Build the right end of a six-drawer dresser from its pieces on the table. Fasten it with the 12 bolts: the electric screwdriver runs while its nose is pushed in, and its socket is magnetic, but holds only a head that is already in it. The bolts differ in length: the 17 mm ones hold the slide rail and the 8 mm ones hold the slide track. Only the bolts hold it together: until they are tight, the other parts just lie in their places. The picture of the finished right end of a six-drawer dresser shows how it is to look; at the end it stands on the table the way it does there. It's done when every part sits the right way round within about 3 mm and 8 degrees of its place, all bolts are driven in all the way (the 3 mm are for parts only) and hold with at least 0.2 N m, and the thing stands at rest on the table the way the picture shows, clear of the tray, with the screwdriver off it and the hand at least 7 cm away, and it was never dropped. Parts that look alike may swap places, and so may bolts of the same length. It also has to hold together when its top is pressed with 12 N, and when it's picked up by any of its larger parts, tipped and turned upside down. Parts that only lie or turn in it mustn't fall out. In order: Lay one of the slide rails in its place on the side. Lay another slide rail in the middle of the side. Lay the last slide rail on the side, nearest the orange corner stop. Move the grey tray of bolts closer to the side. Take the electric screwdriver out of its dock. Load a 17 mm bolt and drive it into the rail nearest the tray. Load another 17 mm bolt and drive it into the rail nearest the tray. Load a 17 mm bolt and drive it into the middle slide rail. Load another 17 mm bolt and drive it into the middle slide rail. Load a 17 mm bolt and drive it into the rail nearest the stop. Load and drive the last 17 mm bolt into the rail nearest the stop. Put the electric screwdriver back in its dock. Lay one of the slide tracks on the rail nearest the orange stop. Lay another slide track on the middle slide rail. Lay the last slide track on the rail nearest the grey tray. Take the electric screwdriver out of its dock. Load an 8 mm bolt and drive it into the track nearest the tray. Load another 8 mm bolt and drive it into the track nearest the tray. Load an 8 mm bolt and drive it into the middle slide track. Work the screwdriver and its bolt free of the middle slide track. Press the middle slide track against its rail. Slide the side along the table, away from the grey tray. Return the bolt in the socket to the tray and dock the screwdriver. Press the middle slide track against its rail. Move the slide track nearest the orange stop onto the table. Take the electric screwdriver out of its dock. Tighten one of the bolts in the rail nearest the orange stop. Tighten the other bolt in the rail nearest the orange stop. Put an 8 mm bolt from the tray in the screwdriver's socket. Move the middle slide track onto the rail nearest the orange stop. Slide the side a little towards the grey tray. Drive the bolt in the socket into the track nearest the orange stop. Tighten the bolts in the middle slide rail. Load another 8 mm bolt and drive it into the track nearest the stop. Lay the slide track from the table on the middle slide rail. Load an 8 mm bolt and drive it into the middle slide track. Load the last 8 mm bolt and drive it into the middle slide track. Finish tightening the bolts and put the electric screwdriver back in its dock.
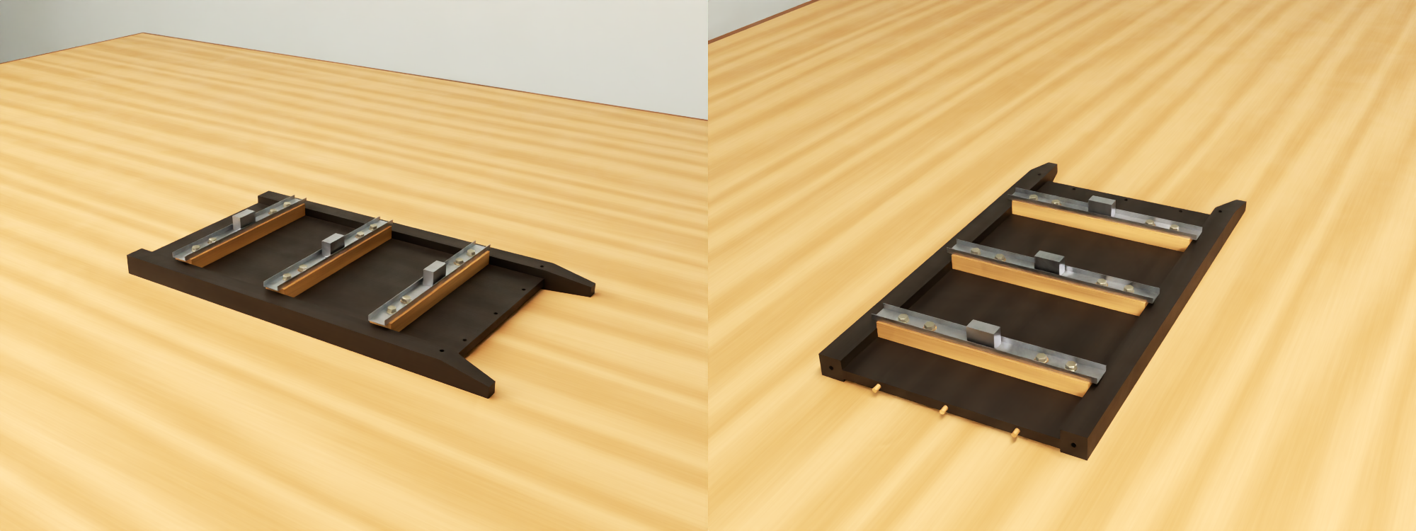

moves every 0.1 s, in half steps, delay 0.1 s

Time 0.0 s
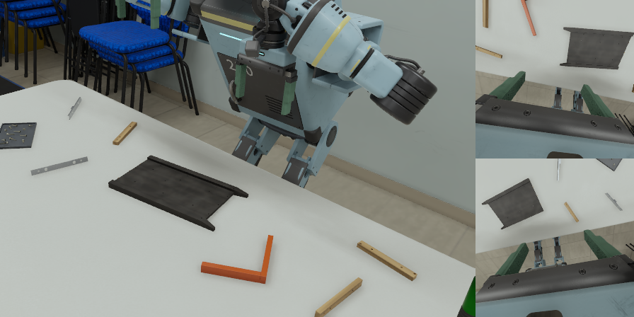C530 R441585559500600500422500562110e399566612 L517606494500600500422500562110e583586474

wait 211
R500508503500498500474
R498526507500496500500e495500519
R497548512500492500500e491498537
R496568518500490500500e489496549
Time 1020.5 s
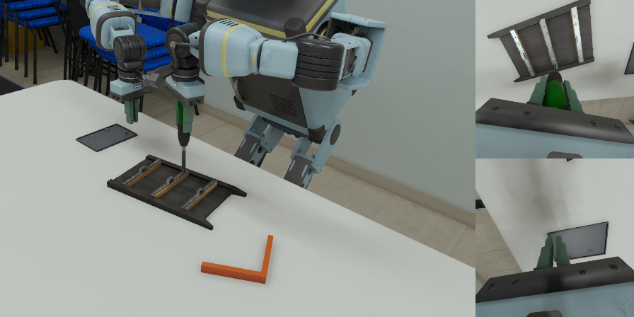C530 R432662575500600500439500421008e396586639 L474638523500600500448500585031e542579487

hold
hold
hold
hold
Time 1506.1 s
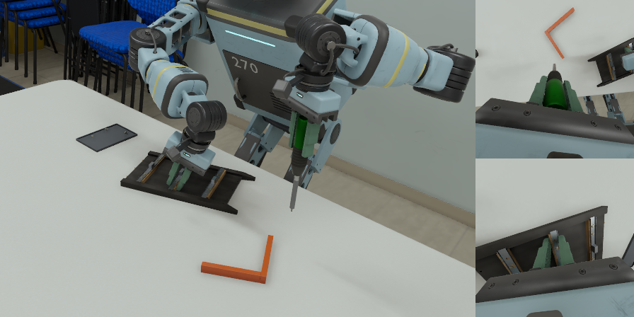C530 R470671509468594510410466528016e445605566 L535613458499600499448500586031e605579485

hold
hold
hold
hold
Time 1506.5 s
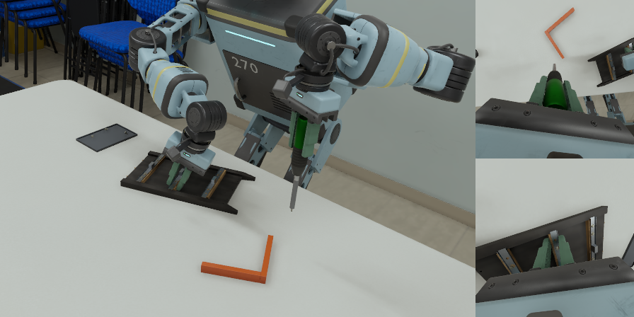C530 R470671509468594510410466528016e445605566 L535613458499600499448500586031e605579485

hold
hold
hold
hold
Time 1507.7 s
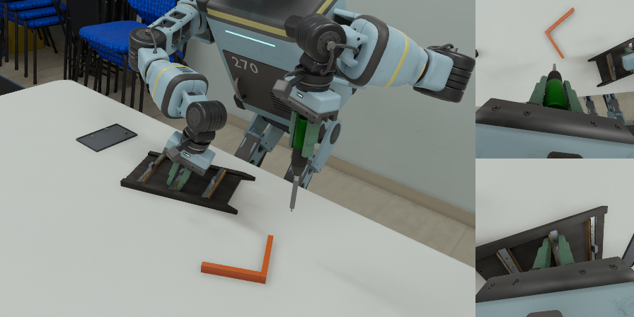C530 R470671509468594510410466528016e445605566 L535613458499600499448500586031e605579485

hold
hold
hold
hold
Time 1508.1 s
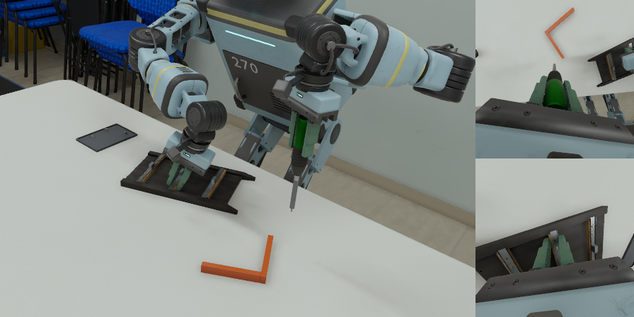C530 R470671509468594510410466528016e445605566 L535613458499600499448500586031e605579485

hold
hold
hold
hold
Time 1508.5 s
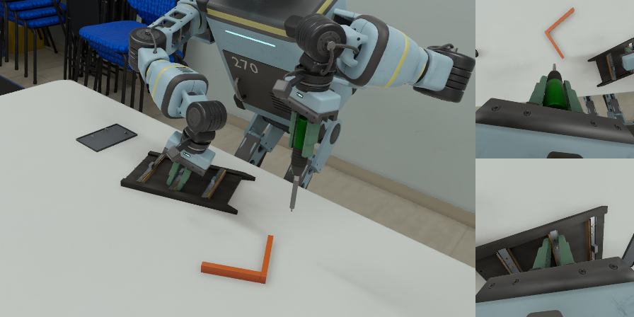C530 R470671509468594510410466528016e445605566 L535613458499600499448500586031e605579485

hold
hold
hold
hold
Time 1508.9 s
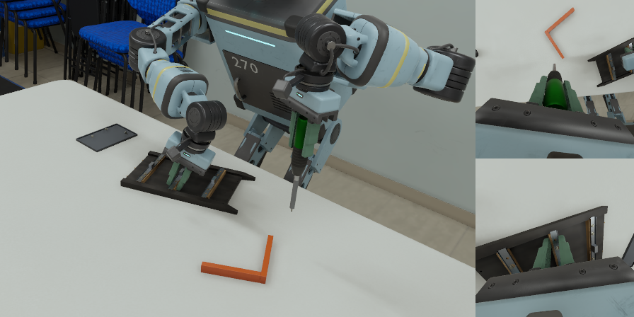C530 R470671509468594510410466528016e445605566 L535613458499600499448500586031e605579485

hold
R500500500500500500490
hold
hold
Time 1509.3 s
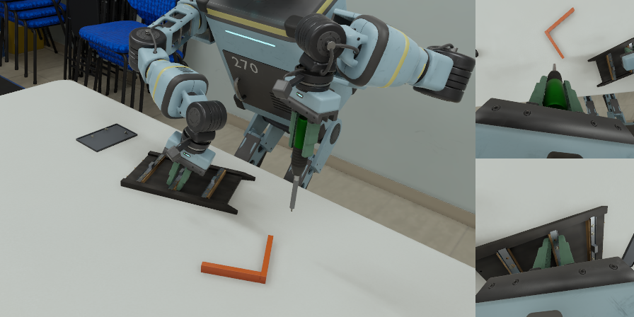C530 R470671509468594510410466528016e445605566 L535613458499600499448500586031e605579485

hold
hold
hold
hold
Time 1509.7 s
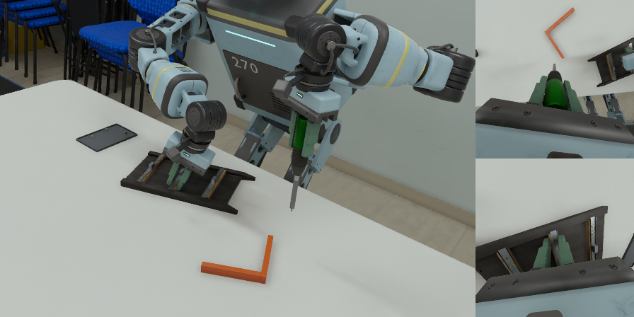C530 R470671509468594510410466528016e445605566 L535613458499600499448500586031e605579485

hold
hold
hold
hold
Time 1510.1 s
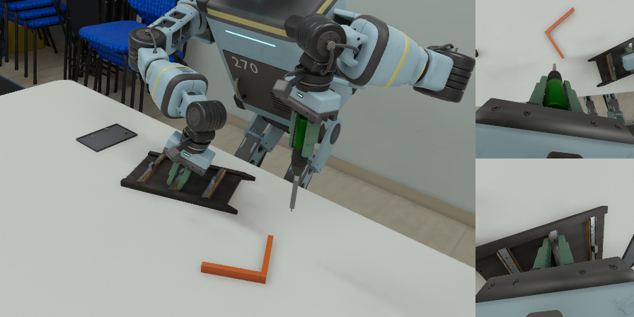C530 R470671509468594510410466528016e445605566 L535613458499600499448500586031e605579485

hold
hold
hold
hold
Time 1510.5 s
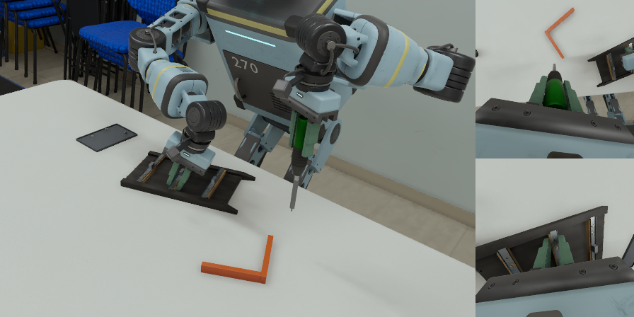C530 R470671509468594510410466528016e445605566 L535613458499600499448500586031e605579485

hold
hold
hold
hold
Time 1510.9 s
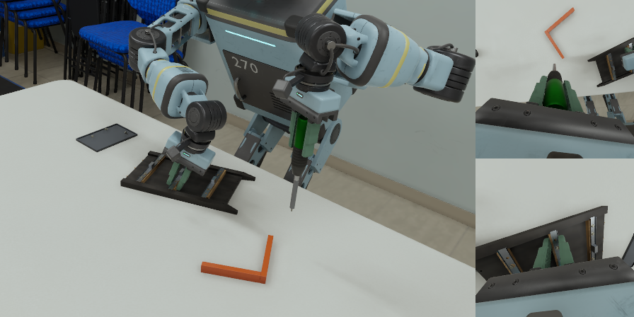C530 R470671509468594510410466528016e445605566 L535613458499600499448500586031e605579485

hold
hold
hold
hold
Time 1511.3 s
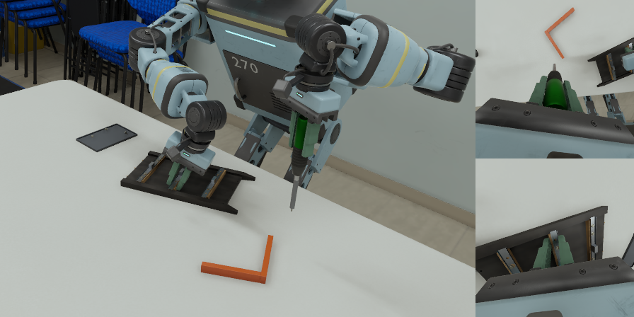C530 R470671509468594510410466528016e445605566 L535613458499600499448500586031e605579485

hold
hold
hold
hold
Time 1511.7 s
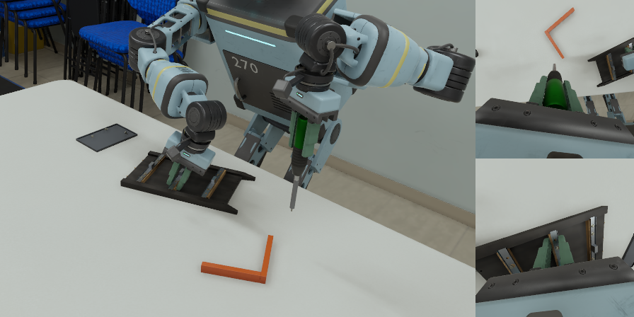C530 R470671509468594510410466528016e445605566 L535613458499600499448500586031e605579485

hold
hold
hold
hold
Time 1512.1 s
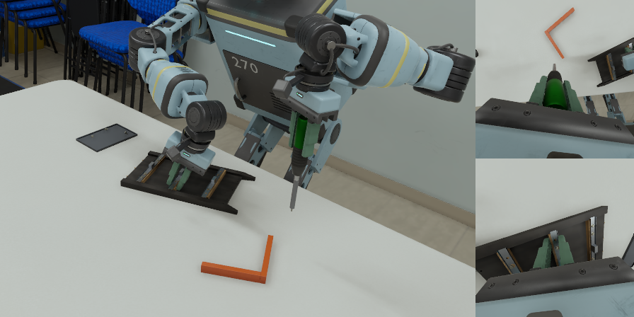C530 R470671509468594510410466528016e445605566 L535613458499600499448500586031e605579485

hold
hold
hold
hold
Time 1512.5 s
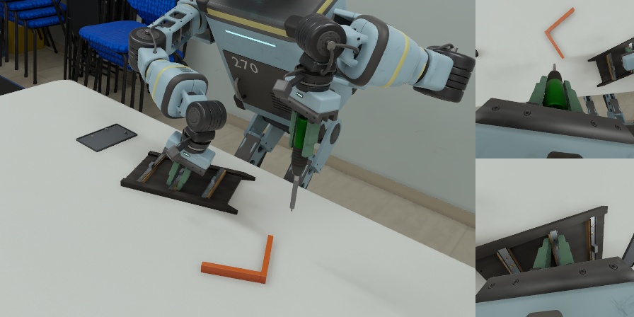C530 R470671509468594510410466528016e445605566 L535613458499600499448500586031e605579485

hold
hold
hold
hold
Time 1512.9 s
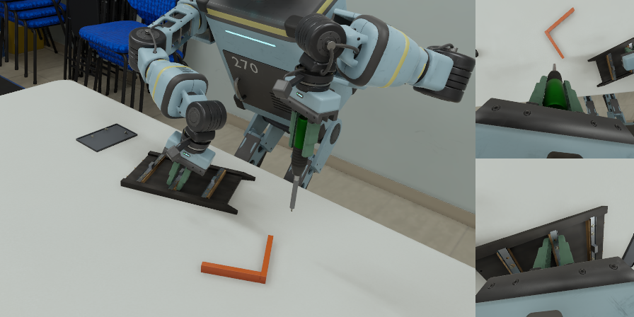C530 R470671509468594510410466528016e445605566 L535613458499600499448500586031e605579485

hold
hold
hold
hold
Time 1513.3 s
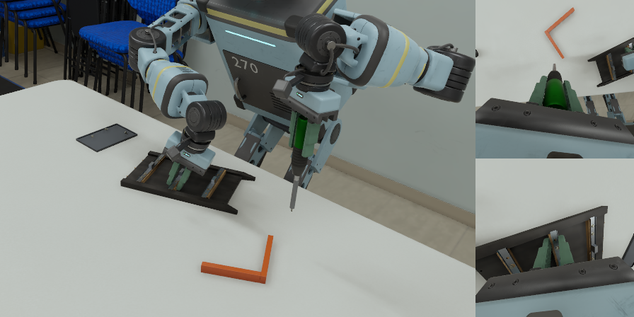C530 R470671509468594510410466528016e445605566 L535613458499600499448500586031e605579485

hold
hold
hold
R501498502
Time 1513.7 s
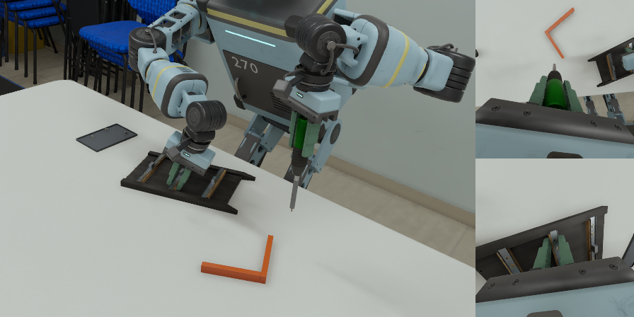C530 R470671509468594510410466528016e445605566 L535613458499600499448500586031e605579485

hold
hold
hold
hold
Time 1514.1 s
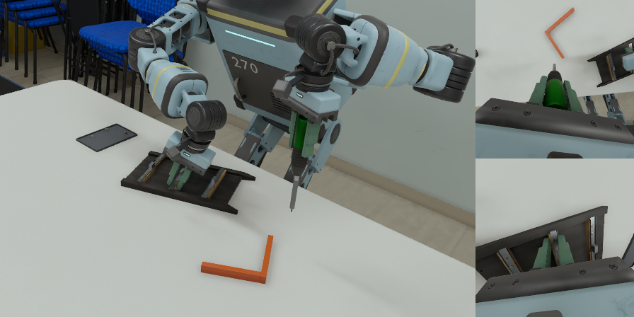C530 R470671509468594510410466528016e445605566 L535613458499600499448500586031e605579485

hold
hold
hold
hold
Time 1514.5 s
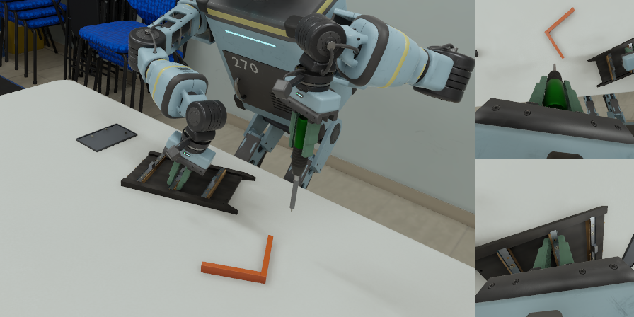C530 R470671509468594510410466528016e445605566 L535613458499600499448500586031e605579485

hold
hold
hold
R498500501
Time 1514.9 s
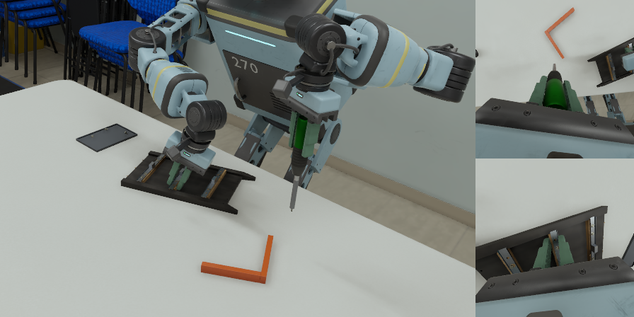C530 R470671509468594510410466528016e445605566 L535613458499600499448500586031e605579485

hold
R498502501
hold
hold
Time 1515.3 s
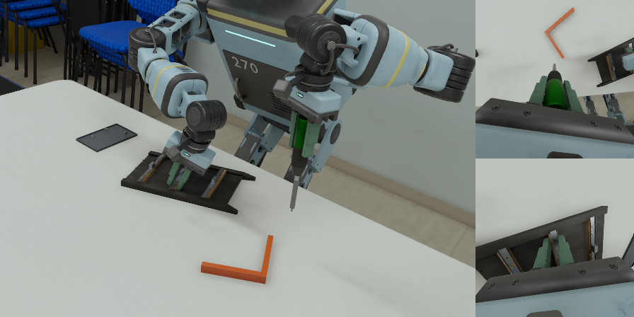C530 R470671509468594510410466528016e445605566 L535613458499600499448500586031e605579485

hold
hold
hold
hold
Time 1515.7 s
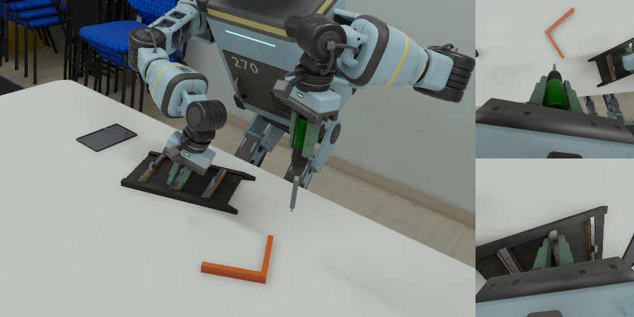C530 R470671509468594510410466528016e445605566 L535613458499600499448500586031e605579485

hold
hold
hold
hold
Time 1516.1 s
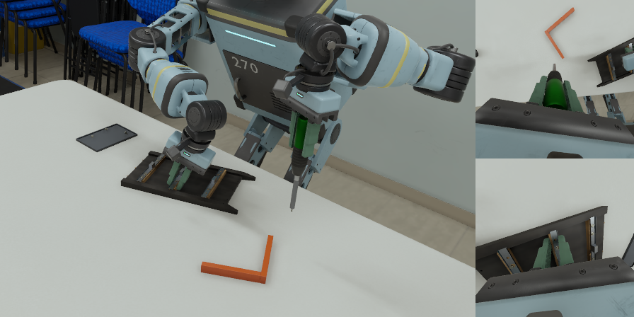C530 R470671509468594510410466528016e445605566 L535613458499600499448500586031e605579485

hold
hold
hold
hold
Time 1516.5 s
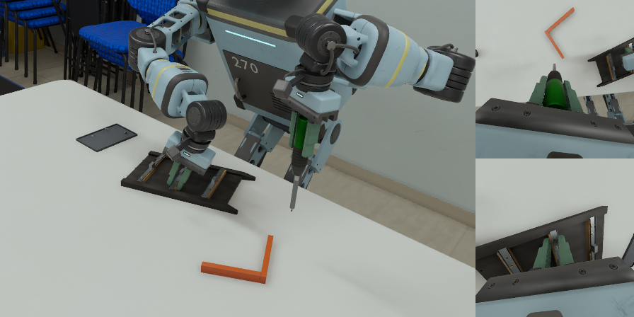C530 R470671509468594510410466528016e445605566 L535613458499600499448500586031e605579485

hold
hold
hold
hold
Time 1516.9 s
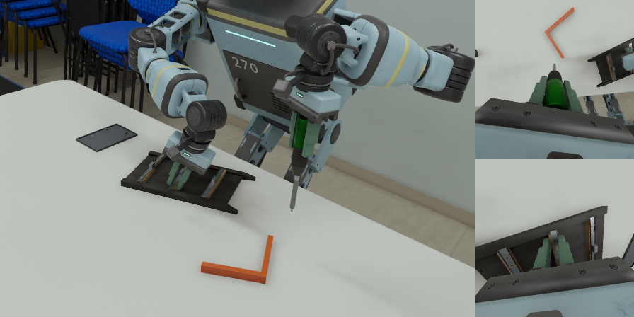C530 R470671509468594510410466528016e445605566 L535613458499600499448500586031e605579485

hold
hold
hold
hold
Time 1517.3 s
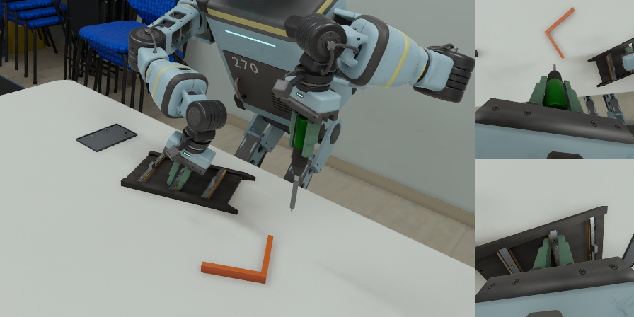C530 R470671509468594510410466528016e445605566 L535613458499600499448500586031e605579485

hold
hold
hold
hold
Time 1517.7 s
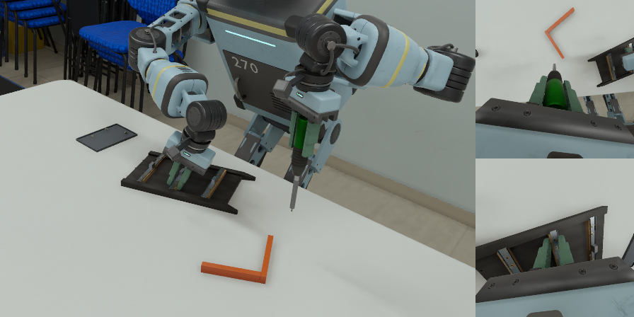C530 R470671509468594510410466528016e445605566 L535613458499600499448500586031e605579485

hold
hold
hold
hold
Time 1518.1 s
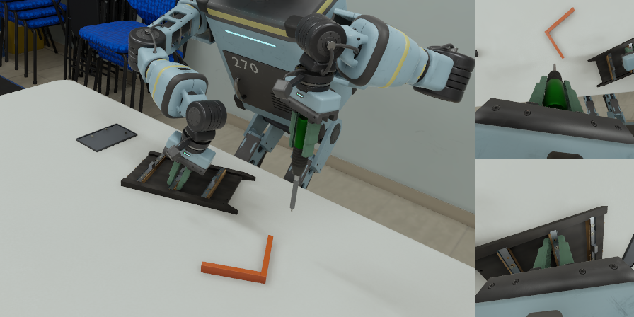C530 R470671509468594510410466528016e445605566 L535613458499600499448500586031e605579485

hold
hold
hold
hold
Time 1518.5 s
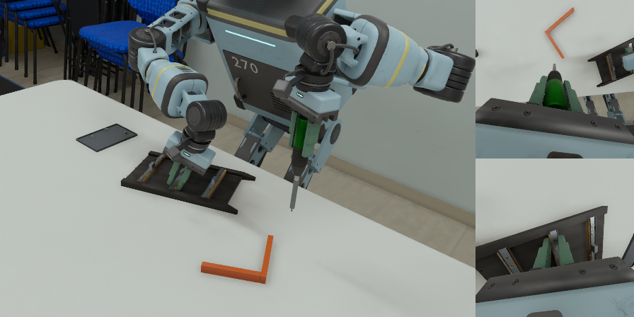C530 R470671509468594510410466528016e445605566 L535613458499600499448500586031e605579485

hold
hold
hold
hold
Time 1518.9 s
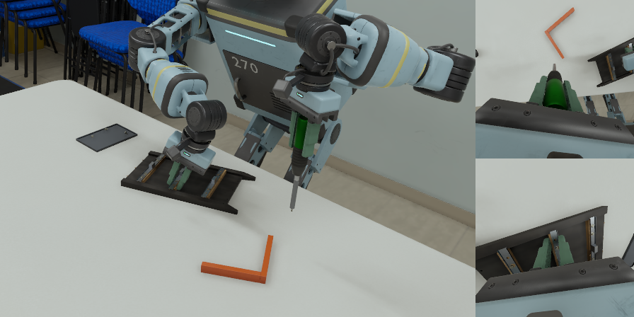C530 R470671509468594510410466528016e445605566 L535613458499600499448500586031e605579485

hold
hold
hold
hold
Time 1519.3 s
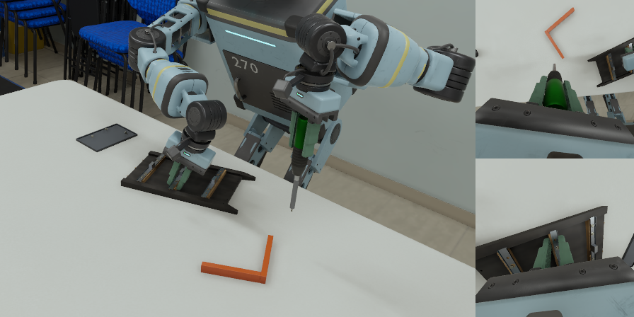C530 R470671509468594510410466528016e445605566 L535613458499600499448500586031e605579485

hold
hold
hold
hold
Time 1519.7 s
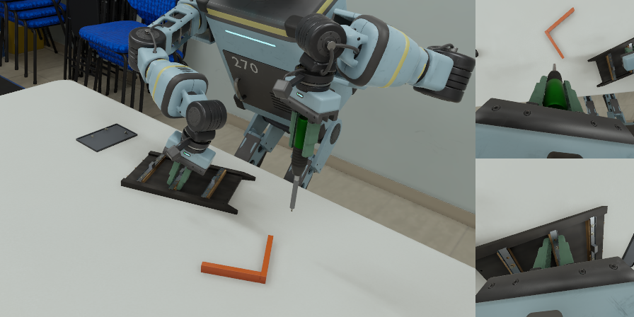C530 R470671509468594510410466528016e445605566 L535613458499600499448500586031e605579485

hold
R498502501501500502515
R498502501501500502510
hold
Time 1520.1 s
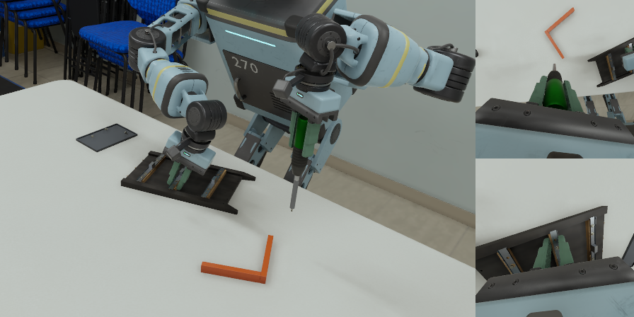C530 R470671509468594510410466528018e445605566 L535613458499600499448500586031e605579485

hold
hold
hold
hold
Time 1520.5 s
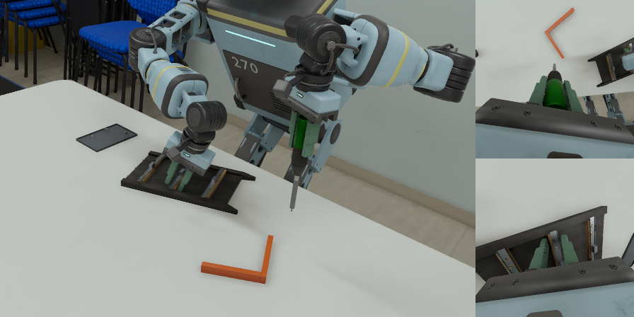C530 R470671509467594511410466528026e445605566 L535613458499600499448500586031e605579485

hold
hold
hold
hold
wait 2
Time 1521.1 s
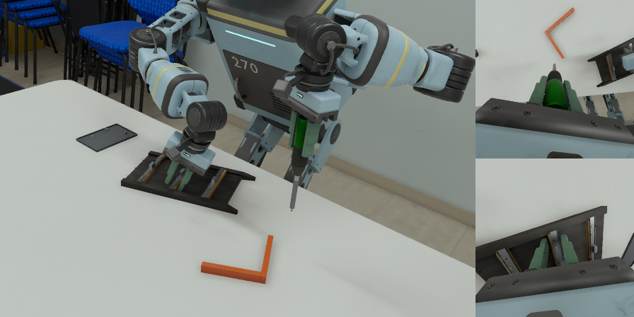C530 R470671509467594511410466528026e445605566 L535613458499600499448500586031e605579485

hold
hold
hold
hold
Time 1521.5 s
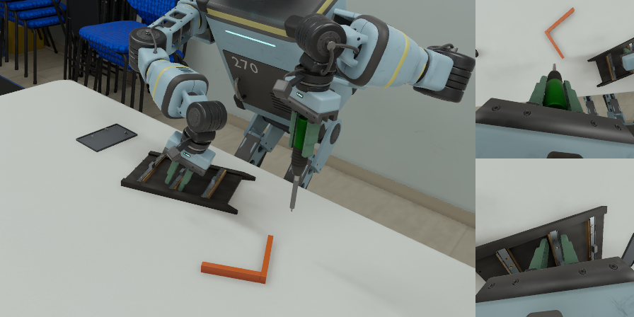C530 R470671509467594511410466528026e445605566 L535613458499600499448500586031e605579485

hold
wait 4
Re500486497
Re505468493
Re509456493
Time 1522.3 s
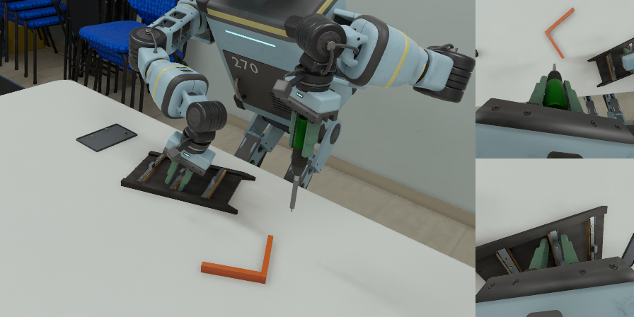C530 R470671509467594511410466528026e445604566 L535613458499600499448500586031e605579485

Re512454493
Re514456492
Re517456492
hold
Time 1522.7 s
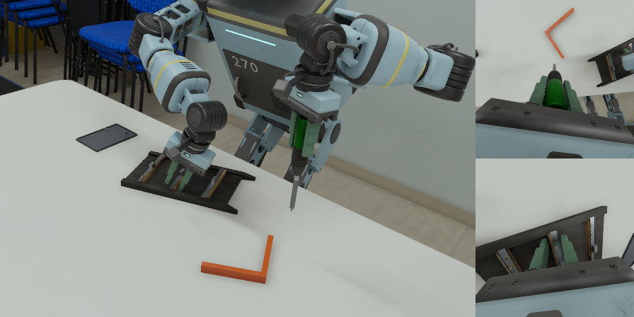C530 R470671509467594511410465528026e448594564 L535613458499600499448500586031e605579485

hold
hold
hold
hold
